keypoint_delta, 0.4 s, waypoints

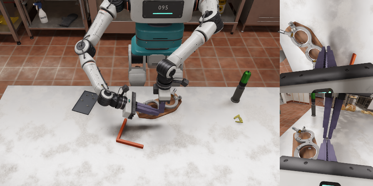R 84 905 690, 91 41 -1, -1 0 -100, 2. L 106 881 690, 0 100 0, -1 0 -100, 7. Base. Camera 984, 0 74 67, 100 0 0

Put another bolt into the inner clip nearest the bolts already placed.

R500500500500500507500500493 L500500500500500504500500495 B500500500
